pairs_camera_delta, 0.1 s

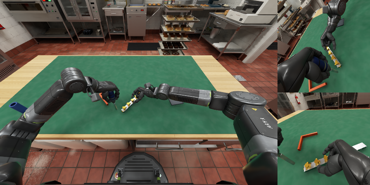R -35 44 637, -68 64 37, -28 -68 68, 23, tips 15 20 125, 15 73 125, 6 43 74, -10 40 66, -21 39 59. L -146 34 521, 0 65 76, -71 54 -46, 25, tips 15 -25 124, 25 -64 126, 5 -65 125, -10 -43 56, -22 -42 51. Base. Head 0 46. Camera 588, 0 -65 -76

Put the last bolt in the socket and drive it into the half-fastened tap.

R: position x=+0 y=+0 z=+0 rotation rx=+0.0 ry=+0.0 rz=-0.1 thumb thumb_x=+0 thumb_y=-1 thumb_z=+0 index index_x=+0 index_y=+0 index_z=+1 middle middle_x=+0 middle_y=+0 middle_z=-1 ring ring_x=+0 ring_y=+0 ring_z=+0 little little_x=+0 little_y=+0 little_z=+0 | L: position x=-1 y=-25 z=-28 rotation rx=-0.2 ry=+0.0 rz=+0.0 grip=-15 thumb thumb_x=+4 thumb_y=-35 thumb_z=-13 index index_x=-3 index_y=+18 index_z=-6 middle middle_x=+0 middle_y=+16 middle_z=-7 ring ring_x=-1 ring_y=+0 ring_z=+0 little little_x=+0 little_y=+0 little_z=+0 | base forward=+0 left=+0 turn_left=+0.0
